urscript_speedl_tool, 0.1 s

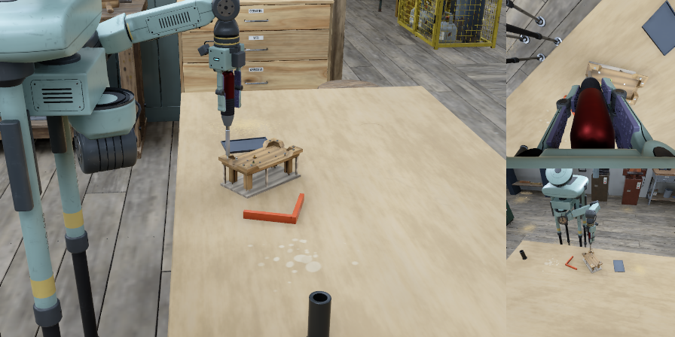R -68 517 1579, -1 100 0, 57 0 82, 35. Base. Camera 760, 0 41 91, 100 0 0

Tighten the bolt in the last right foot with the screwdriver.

speedl(in_tool([0.008, 0.006, 0.010, 0.00, 0.00, 0.00]), a=5)
rq_move(255)
set_base([0.000, 0.000, 0.00])
